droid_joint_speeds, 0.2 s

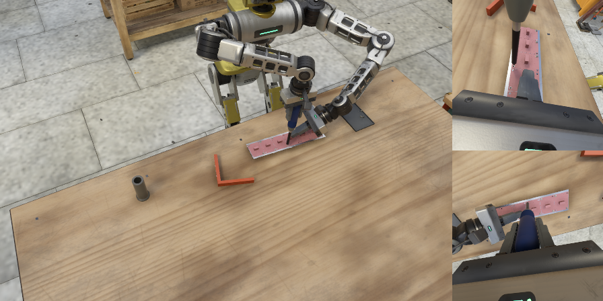R joints 121 17 -113 87 -59 80 62, 452 -46 947, 0 0 -100, 0 -100 0, 32. L joints 84 38 -109 97 -35 31 -78, 425 -9 798, -7 -84 -54, -100 8 0, 0. Torso joints 297. Base. Camera 1167 -568 1876, -56 21 -80, 35 94 0

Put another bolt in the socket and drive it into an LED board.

[-0.02, -0.01, -0.01, 0.00, -0.01, -0.02, 0.01, 1.00, 0.00, 0.00, 0.00, 0.00, 0.00, 0.00, 0.00, 1.00, 0.000, 0.000, 0.000, 0.00]
